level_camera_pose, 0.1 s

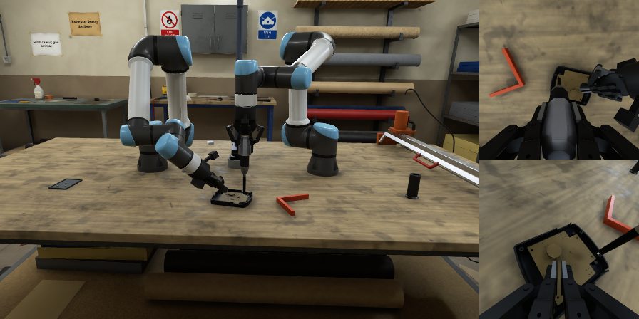R -64 443 1144, 63 68 38, 66 -21 -72, 5. L 22 281 1116, 0 100 0, -100 0 4, 32. Camera 1260, 0 28 96, 100 -1 0
R484611536563568538566479428005 L505570529500600500400500504032

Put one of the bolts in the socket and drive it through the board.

R484611536563568538566479428007 L505570529500600499400500504022
